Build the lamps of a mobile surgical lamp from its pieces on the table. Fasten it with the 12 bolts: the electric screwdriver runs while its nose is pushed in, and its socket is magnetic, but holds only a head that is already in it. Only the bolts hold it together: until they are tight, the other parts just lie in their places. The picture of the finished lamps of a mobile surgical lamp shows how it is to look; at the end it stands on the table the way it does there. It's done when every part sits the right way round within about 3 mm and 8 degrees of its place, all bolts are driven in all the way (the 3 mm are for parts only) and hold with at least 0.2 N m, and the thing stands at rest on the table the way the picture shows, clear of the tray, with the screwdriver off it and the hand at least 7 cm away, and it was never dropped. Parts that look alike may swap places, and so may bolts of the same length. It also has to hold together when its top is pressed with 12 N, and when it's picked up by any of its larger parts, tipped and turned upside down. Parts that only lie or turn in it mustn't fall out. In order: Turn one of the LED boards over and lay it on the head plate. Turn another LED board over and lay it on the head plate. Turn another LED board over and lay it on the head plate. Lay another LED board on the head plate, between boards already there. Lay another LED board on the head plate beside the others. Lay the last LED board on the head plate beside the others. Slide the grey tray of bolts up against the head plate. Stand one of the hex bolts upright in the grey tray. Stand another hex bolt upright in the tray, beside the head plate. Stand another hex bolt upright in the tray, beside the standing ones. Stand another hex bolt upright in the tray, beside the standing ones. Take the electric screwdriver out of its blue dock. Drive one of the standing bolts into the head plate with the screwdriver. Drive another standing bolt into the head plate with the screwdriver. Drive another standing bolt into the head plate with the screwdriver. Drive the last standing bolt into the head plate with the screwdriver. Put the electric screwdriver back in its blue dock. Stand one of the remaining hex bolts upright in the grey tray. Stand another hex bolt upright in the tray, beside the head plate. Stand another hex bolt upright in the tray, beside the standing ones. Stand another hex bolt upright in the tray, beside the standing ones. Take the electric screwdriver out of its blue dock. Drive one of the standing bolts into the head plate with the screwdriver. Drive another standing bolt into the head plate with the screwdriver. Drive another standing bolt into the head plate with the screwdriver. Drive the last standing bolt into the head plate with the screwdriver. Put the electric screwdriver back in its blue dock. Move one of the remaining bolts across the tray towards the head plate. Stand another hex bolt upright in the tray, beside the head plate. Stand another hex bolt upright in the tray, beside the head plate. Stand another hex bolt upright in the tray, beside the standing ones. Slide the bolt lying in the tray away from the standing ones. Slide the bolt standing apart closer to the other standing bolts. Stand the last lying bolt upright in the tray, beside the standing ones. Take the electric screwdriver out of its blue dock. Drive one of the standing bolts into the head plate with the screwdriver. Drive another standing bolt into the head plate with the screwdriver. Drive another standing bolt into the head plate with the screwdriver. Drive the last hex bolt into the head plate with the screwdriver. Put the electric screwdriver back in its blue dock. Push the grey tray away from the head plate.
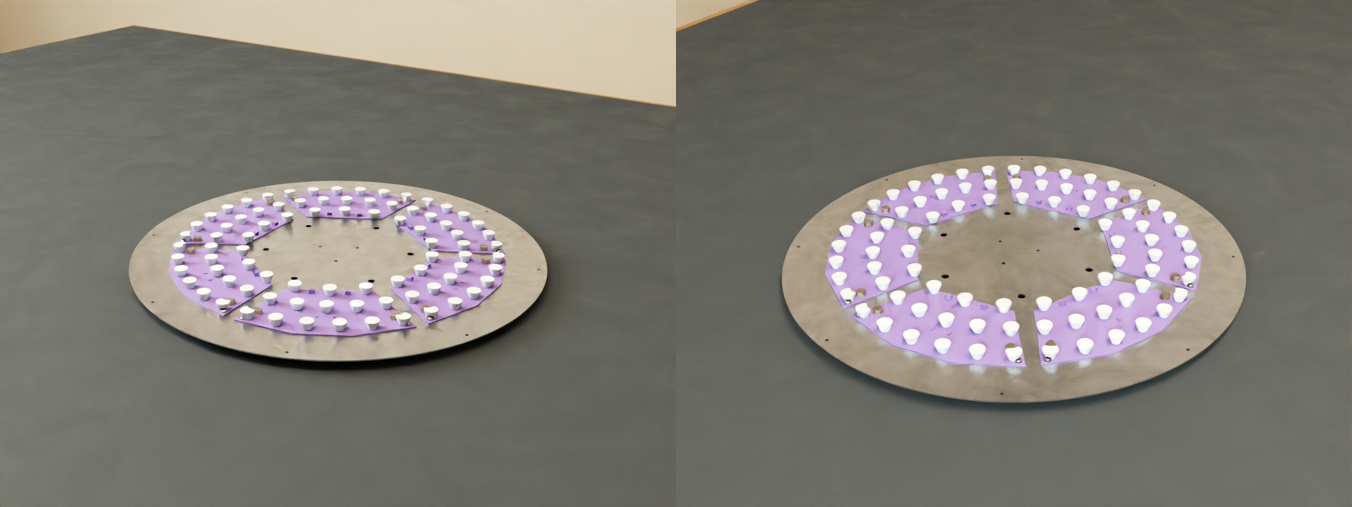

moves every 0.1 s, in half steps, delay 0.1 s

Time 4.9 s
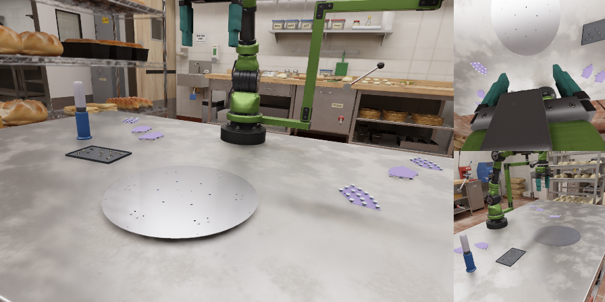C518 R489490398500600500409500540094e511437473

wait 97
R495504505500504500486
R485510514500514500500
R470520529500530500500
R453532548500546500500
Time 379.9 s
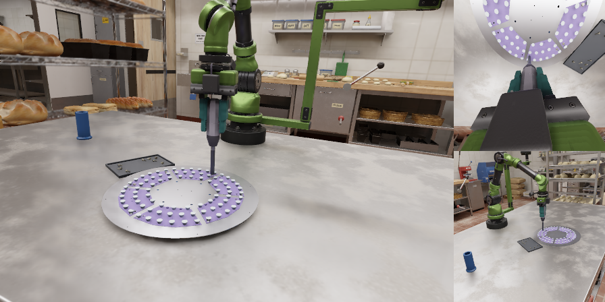C518 R492535400501600501402500519030e505440466

hold
hold
hold
hold
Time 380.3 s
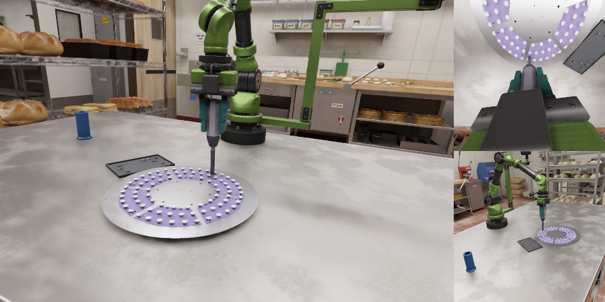C518 R492536400501600501402500519030e505440466

hold
hold
hold
hold
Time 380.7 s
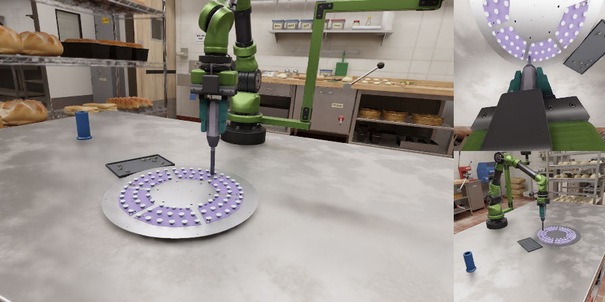C518 R492536400501600501402500519030e505440466

hold
R501508502
hold
hold
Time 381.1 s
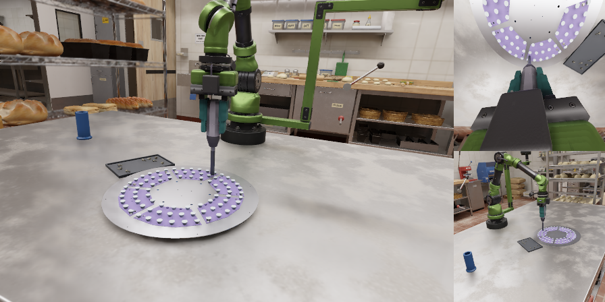C518 R492536400500600501402500519030e505440466

hold
hold
R500508500
hold
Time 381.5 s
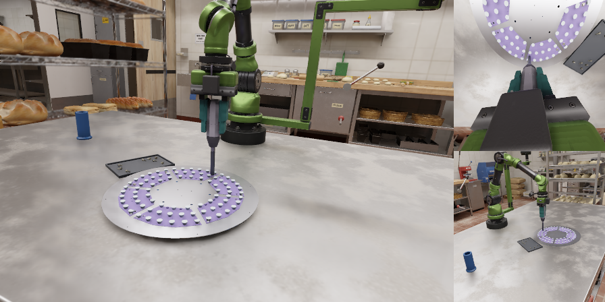C518 R492536400500600501402500519030e505440466

hold
hold
hold
hold
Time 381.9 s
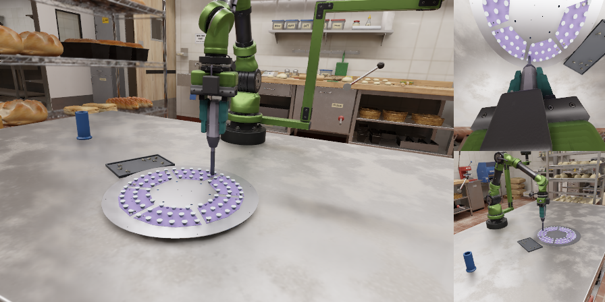C518 R492536400501600501402500519030e505440466

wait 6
R500494500
R498466501
R499454502
R498468501
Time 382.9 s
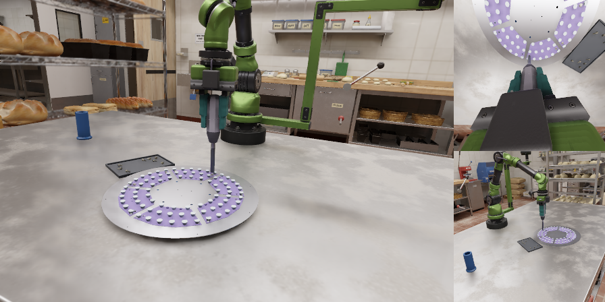C518 R492532400501600501402500519030e505440467

hold
hold
R500498500
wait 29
R499490502500502500500
R495474505500504500500
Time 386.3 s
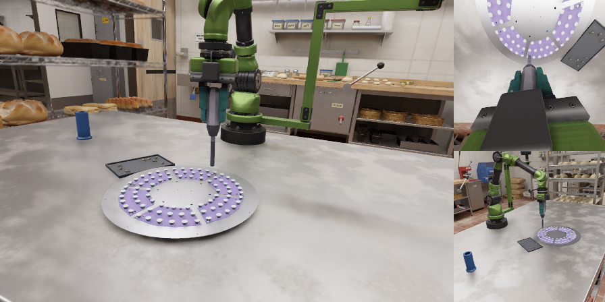C518 R492529400501600501402500519030e506439469

R477464514500510500500
R447468533500524500500
R424474549500534500500
R416480556500538500500
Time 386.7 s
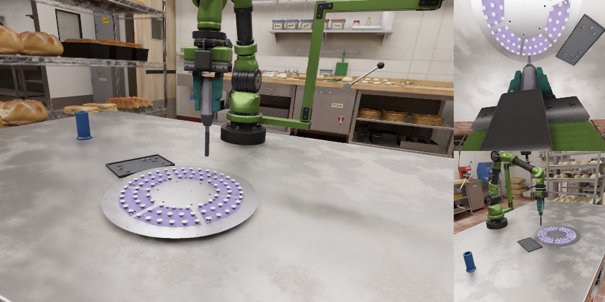C518 R486523404501600501404500528030e507438473

R414482558500540500500
R412482559500540500500
R412484559500540500500
R414482558501540502500
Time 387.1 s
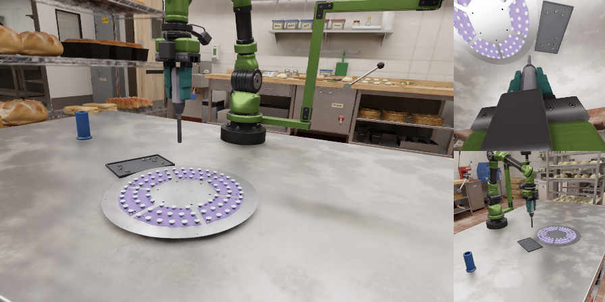C518 R465519418501600500418501558030e505436480

R416482558501540502500
R414482558500540500500
R412482557500540500500
R414482556501540502500
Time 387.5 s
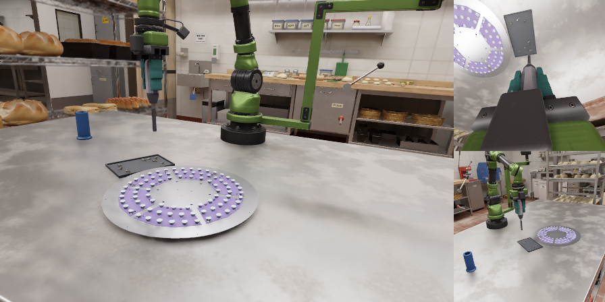C518 R449516429501600500437501577030e502436481

R414484558501540502500
R413486563500540500500
R413488563500540500500
R412486559501540502500
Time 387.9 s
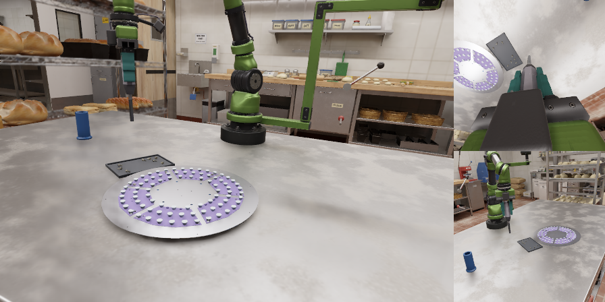C518 R430513442501600499463501593030e496438480

R412484557501540502500
R412484559501540502500
R413484561500540500500
R411486561500536500500
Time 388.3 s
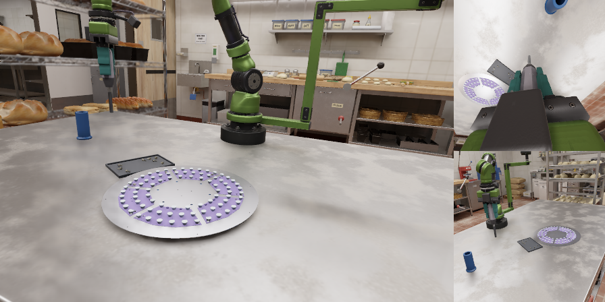C518 R411510455500600500493500600030e484443478

R411488561501528502500
R413486561501516502500
R418492557501508502500
R428508546
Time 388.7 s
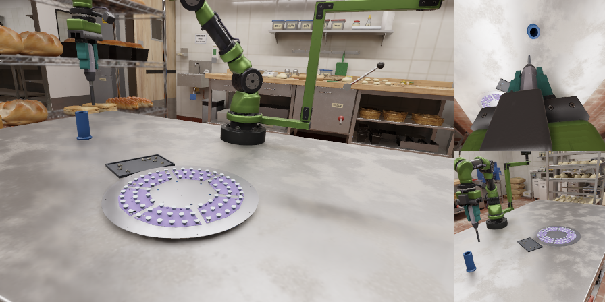C518 R391507469501600500514500599030e468453479

R448530531
R473554514
R490568501
R497574497
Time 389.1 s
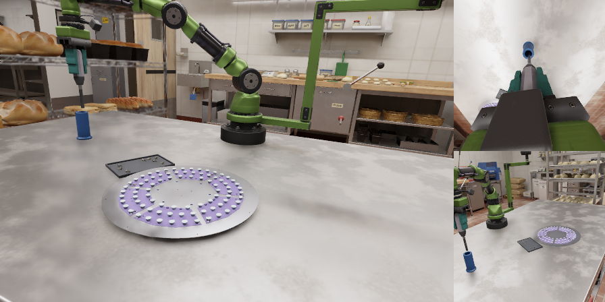C518 R380516476500600500515500599030e457464481

R499566498
R502550499
R502530499
R500512500
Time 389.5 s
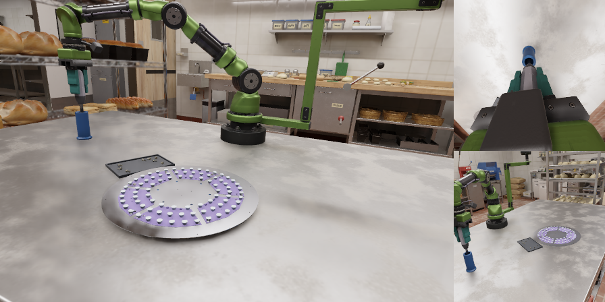C518 R380529476500600500515500599030e457464480

hold
R500498500
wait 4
R498508501
R496522499
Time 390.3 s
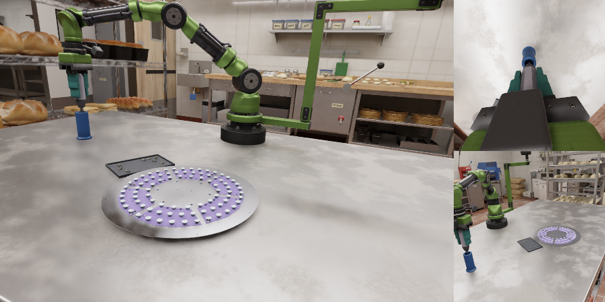C518 R380530476500600500515500599030e457465480

R498528499
R500524500
R502516499
hold
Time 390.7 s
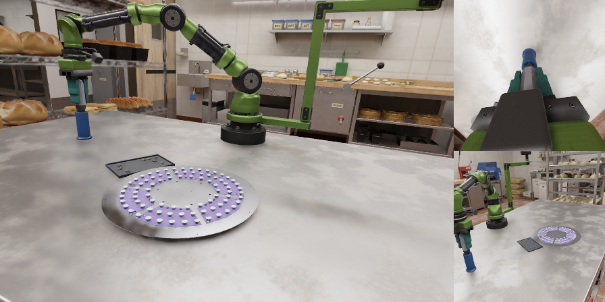C518 R379535476500600500515500599030e456466480

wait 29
R500500500500500500526
hold
hold
hold
